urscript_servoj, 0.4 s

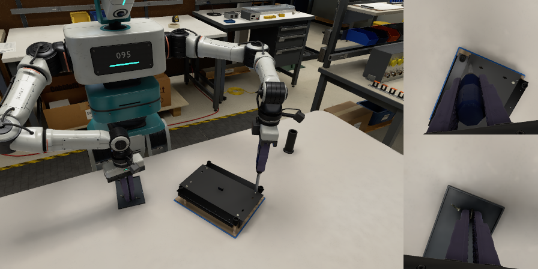R joints 68 29 -101 110 -116 77 80, 346 -84 15, 0 0 -100, 11 -99 0, 7. L joints 89 47 -90 76 -90 89 -91, 548 326 188, 0 0 -100, 86 -51 1, 29. Torso joints 391. Base. Camera 1091 -165 782, -74 37 -57, 43 90 2
servoj([1.1950, 0.4997, -1.7687, 1.9274, -2.0254, 1.3433, 1.4020]) # right
rq_move(241) # right
servoj([1.5556, 0.8241, -1.5762, 1.3307, -1.5748, 1.5477, -1.5912]) # left
rq_move(198) # left
set_torso([0.391])
set_base([0.000, 0.000, 0.0000])

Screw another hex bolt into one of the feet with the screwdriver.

servoj([1.1938, 0.4996, -1.7704, 1.9270, -2.0265, 1.3434, 1.4024]) # right
rq_move(238) # right
servoj([1.5508, 0.8271, -1.5764, 1.3362, -1.5764, 1.5423, -1.5888]) # left
rq_move(255) # left
